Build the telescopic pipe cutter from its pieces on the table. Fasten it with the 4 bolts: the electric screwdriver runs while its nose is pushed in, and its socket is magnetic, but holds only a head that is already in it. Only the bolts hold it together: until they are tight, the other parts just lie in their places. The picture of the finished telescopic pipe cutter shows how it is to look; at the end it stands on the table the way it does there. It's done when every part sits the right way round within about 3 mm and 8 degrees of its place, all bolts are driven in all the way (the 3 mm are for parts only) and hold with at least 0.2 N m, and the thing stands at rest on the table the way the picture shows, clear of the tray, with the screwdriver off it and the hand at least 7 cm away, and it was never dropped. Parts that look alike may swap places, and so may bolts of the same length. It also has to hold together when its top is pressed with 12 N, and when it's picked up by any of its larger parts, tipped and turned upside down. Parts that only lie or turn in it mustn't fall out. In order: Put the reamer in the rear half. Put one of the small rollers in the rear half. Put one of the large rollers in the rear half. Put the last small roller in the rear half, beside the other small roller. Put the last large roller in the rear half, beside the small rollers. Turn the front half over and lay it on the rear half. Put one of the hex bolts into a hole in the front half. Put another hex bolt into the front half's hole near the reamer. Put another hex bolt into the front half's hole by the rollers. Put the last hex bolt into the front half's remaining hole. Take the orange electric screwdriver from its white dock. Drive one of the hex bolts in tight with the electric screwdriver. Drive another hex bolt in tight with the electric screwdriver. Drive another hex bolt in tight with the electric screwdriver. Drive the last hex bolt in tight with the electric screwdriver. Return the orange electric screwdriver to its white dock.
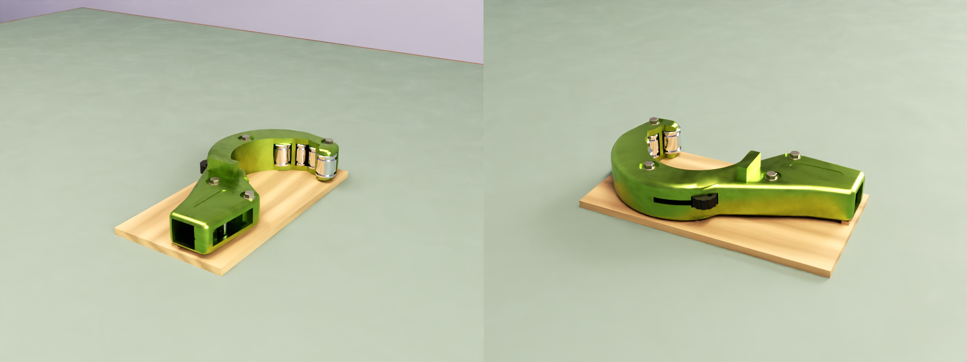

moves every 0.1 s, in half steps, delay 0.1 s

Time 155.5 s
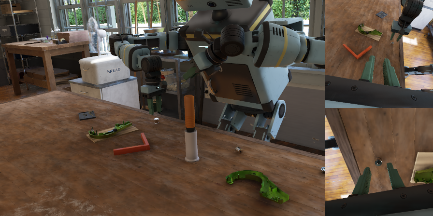C518 R484617595500600501431501427037e444544659 L516561521443558558571500570020e623545490

hold
hold
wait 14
R500502500500500500492
R502508498
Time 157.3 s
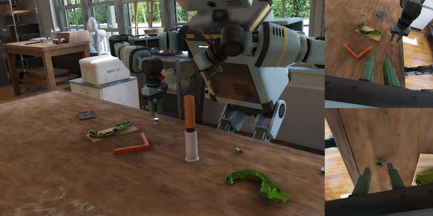C518 R484618595500600501432501427037e444545658 L516561521443558558571500570020e623545490

R502516498
R500522500e500506496
R500522500
R498520500
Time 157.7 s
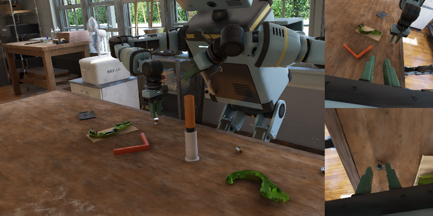C518 R484621595500600501432501427029e444546657 L516561521443558558571500570020e623545490

R500516500
R500510500
hold
hold
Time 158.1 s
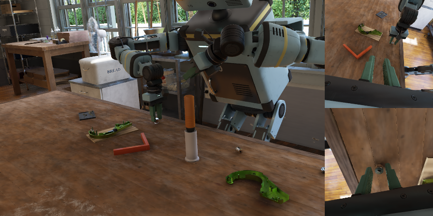C518 R484625595500600501432501427029e444548657 L516561521443558558571500570020e623545490

R500500500500500500471
hold
hold
hold
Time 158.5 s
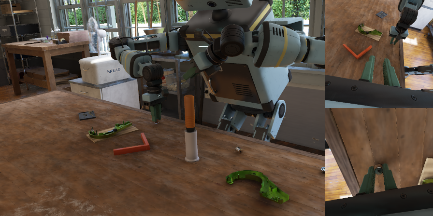C518 R484625595500600501432501427017e444548657 L516561521443558558571500570020e623545490

hold
R500494500
R500484500
R500468498
R500452498
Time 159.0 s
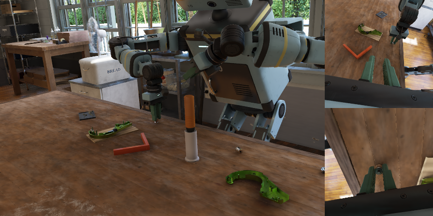C518 R484623595500600501432501427017e444547657 L516561521443558558571500570020e623545490

R502440500
R504438500e502462506
R502454500 Le500496500
R500474500e500484504
